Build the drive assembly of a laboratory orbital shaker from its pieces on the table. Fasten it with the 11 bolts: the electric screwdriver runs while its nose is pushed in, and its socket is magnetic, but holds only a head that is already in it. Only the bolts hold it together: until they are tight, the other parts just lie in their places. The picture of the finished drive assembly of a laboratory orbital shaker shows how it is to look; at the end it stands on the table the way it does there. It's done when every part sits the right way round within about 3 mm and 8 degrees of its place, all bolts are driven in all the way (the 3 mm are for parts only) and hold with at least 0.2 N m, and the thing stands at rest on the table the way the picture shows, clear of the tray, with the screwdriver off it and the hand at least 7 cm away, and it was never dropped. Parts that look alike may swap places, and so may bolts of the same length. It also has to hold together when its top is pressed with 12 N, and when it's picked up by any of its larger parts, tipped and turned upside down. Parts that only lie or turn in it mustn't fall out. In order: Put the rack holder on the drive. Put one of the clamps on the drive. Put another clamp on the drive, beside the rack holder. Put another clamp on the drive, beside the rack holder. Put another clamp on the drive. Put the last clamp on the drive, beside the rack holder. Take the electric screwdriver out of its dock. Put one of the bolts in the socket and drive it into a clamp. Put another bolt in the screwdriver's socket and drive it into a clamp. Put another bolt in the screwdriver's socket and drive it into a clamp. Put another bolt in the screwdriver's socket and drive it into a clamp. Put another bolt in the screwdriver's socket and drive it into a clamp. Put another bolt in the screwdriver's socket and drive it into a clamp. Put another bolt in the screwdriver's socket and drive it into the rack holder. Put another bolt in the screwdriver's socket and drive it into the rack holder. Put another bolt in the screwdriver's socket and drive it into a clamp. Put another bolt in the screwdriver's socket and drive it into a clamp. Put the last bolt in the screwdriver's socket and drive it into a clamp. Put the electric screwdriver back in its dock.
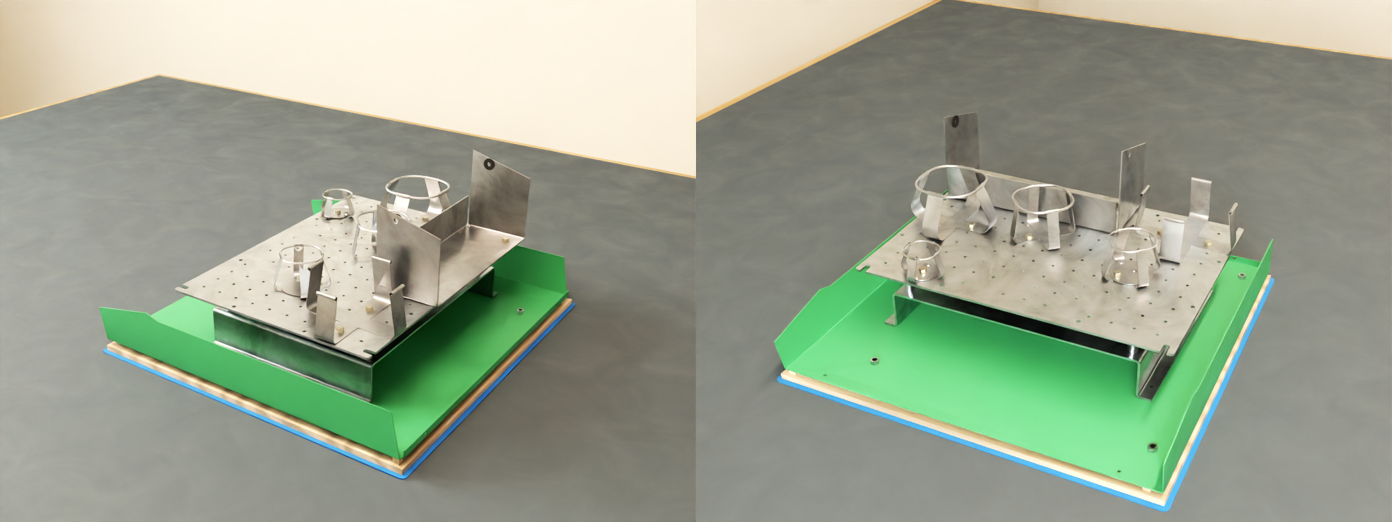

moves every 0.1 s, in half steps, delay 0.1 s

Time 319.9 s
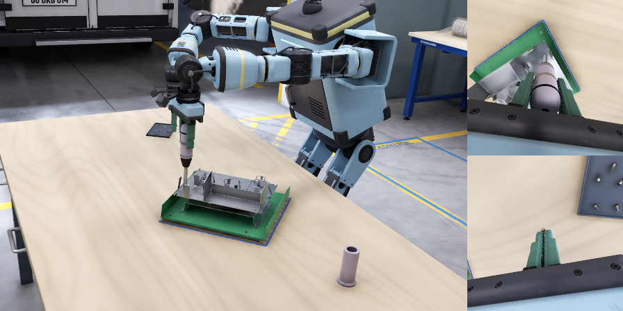C523 R456682733499595469477530593002e472593814 L476642602500600500454500589036e549587625

R548472405479450525500e491496461
R552472406479452527500
R554472406480454529500
R552474404480454529500e493506446
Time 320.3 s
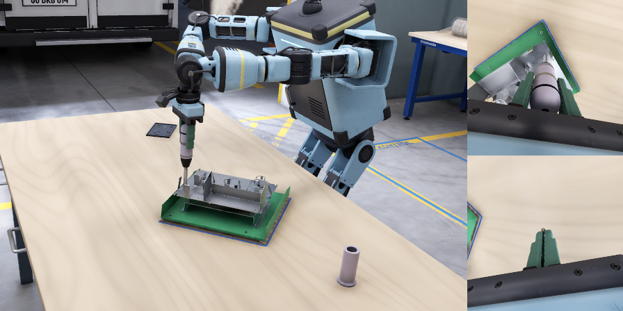C523 R467676712495589454440534572002e470594805 L476642602501600500454500589036e549587625

R550476405480456531500
R549474401480458535500e496510436
R552472402481460537500
R552470408483460537500
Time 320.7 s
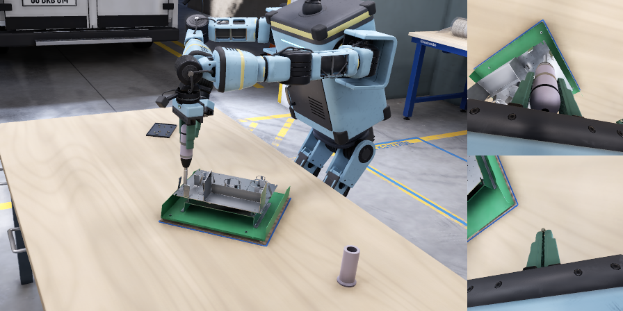C523 R478671691491579440413523543002e469596791 L476642602501600500454500589036e549587624

R550474417484464534500e506514441
R541482430486470530500
R531488445487476526500 L500508500
R520496465492484517500
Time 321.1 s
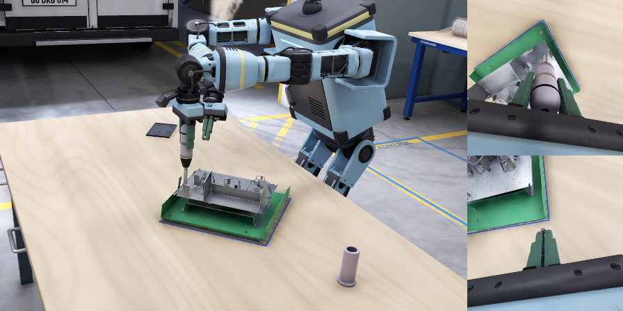C523 R488666674490570429402504518002e471599780 L476642602500600500454500589036e549587625

R510496481495492509500e502500484
R503498492499496504500
hold
hold
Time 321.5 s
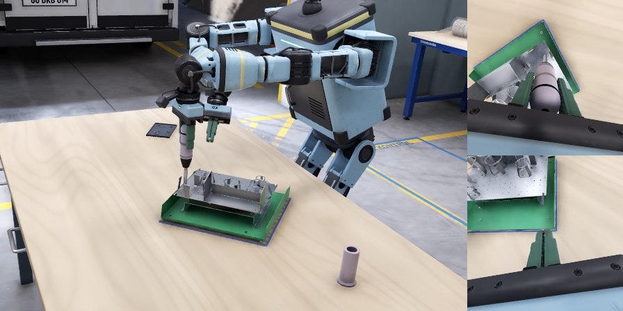C523 R490665671489567426401497512002e471599778 L476642602501600500454500589036e548587625

hold
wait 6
L500504500
L500498500
L500488502
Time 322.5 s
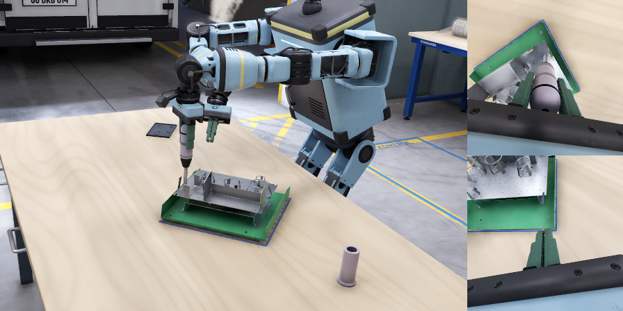C523 R490665671490567426401497512002e471599778 L476642602501600500454500589036e548587625

L500474500
L498454502
L499440510502500500500
L503442524504500497500
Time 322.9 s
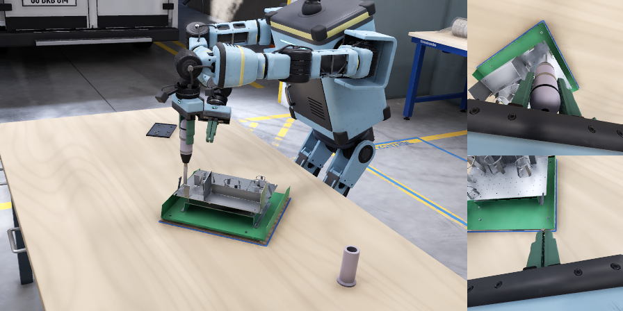C523 R490665670490567427401497512002e471599778 L475635602501600501454500589036e548583626

L509456537508500497500e513470492
L514470557514502498500
L518482578518502500500
L523486596520502499500
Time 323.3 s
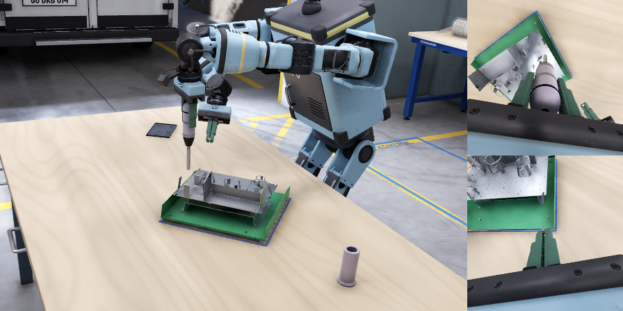C523 R490665671490567427401497512002e471599778 L477627612502600508455494589036e552579622

L524486604522502497500
L524484608524502497500e520500483
L527484609524502497500
L528484603524502497500
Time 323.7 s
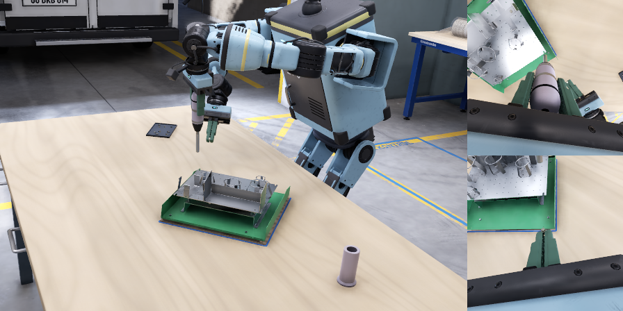C523 R490665671489567426401497512002e471599778 L482624634504597523456481588036e557579617

L524488588520502497500
L517490566516500500500
L512498547510500499500
L508508529506500499500e502502498
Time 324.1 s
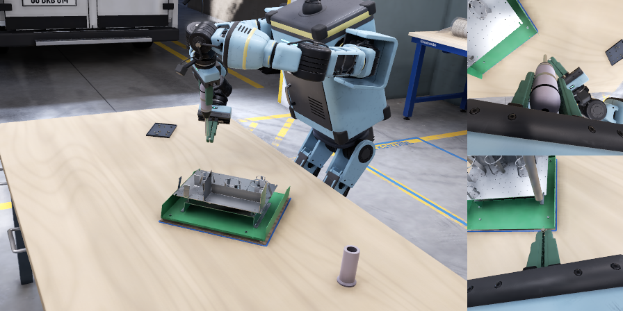C523 R490665671490567427401497512002e471599778 L487622651505593535456470585036e559581616

L502512516
L501510504
hold
L500500500
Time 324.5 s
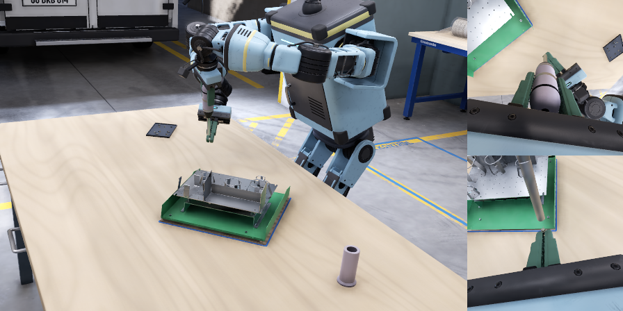C523 R490665671490567427401497512002e471599778 L488625654505593537456469584036e559582615

hold
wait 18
L500500500
L500502502
L503506506
